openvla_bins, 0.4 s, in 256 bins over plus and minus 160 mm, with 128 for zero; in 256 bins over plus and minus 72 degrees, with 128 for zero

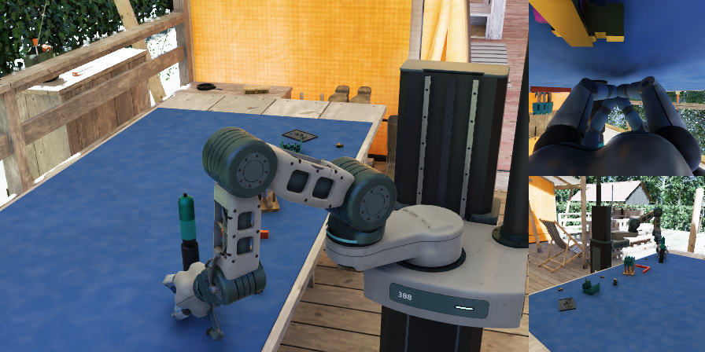R -176 259 1402, -39 25 88, -83 -51 -23, 0, tips 0 -8 153, 10 0 153, 0 8 152, -10 0 152. Base. Camera 823, -3 -92 -40

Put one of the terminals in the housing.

127 131 129 128 128 128 0 128 128 128 128 128 128 128 128 128 128 128 128 128 128 128
